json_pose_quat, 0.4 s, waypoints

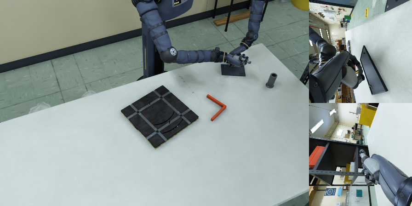R 562 161 203, 33 87 36, 92 -21 -34, 0, tips 54 100 78, 22 34 62, 5 30 59, -12 27 53, -27 39 71. L 475 167 30, 56 -47 -68, 64 77 0, 0, tips 18 -40 106, 19 -52 107, 7 -45 63, -10 -43 56, -22 -42 51. Base. Camera 1246 -1119 1369, -49 41 -77, 64 77 0
{"right": {"position": [0.562, 0.161, 0.203], "rotation": [0.585, -0.518, -0.229, -0.580], "gripper": 0.000, "thumb": [0.054, 0.100, 0.078], "index": [0.022, 0.034, 0.062], "middle": [0.005, 0.030, 0.059], "ring": [-0.012, 0.027, 0.053], "little": [-0.027, 0.039, 0.071]}, "left": {"position": [0.475, 0.167, 0.030], "rotation": [0.374, 0.314, 0.862, -0.137], "gripper": 0.000, "thumb": [0.018, -0.040, 0.106], "index": [0.019, -0.052, 0.107], "middle": [0.007, -0.045, 0.063], "ring": [-0.010, -0.043, 0.056], "little": [-0.022, -0.042, 0.051]}, "base": [0.000, 0.000, 0.000]}

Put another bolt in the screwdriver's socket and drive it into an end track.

{"right": {"position": [0.562, 0.162, 0.203], "rotation": [0.585, -0.520, -0.227, -0.579], "index": [0.022, 0.035, 0.061], "middle": [0.005, 0.032, 0.059], "ring": [-0.011, 0.028, 0.051], "little": [-0.028, 0.040, 0.069]}, "left": {"position": [0.475, 0.168, 0.031], "rotation": [0.362, 0.316, 0.867, -0.132], "thumb": [0.018, -0.046, 0.103], "index": [0.020, -0.046, 0.103]}}
